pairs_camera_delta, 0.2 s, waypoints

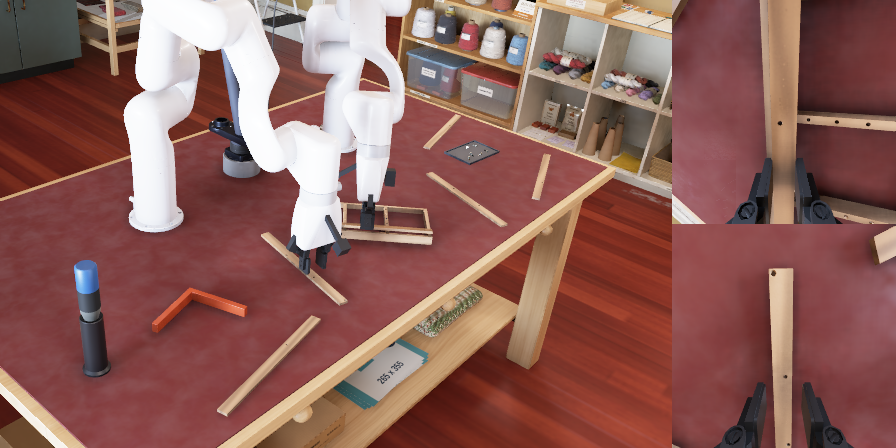R -48 75 1584, -8 86 51, -81 24 -53, 34. L 74 -16 1747, -7 95 29, 0 -29 96, 20. Camera 915, 8 -86 -51

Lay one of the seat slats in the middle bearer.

R: position x=+1 y=+12 z=+6 rotation rx=+0.0 ry=-0.4 rz=-0.3 | L: position x=+0 y=+5 z=+4 rotation rx=-0.1 ry=+0.0 rz=+0.0 grip=-4
